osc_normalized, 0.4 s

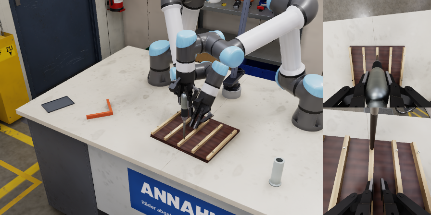R 406 -8 53, 50 -17 -85, -10 -99 14, 14. L 508 -5 225, 0 0 -100, -10 -100 0, 35. Camera 1658 631 1026, -71 -46 -54, -54 84 -2

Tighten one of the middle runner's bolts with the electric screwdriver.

[0.000, 0.000, 0.000, 0.000, 0.000, 0.000, 0.66, 0.001, 0.000, -0.038, 0.000, 0.000, 0.000, 0.40]
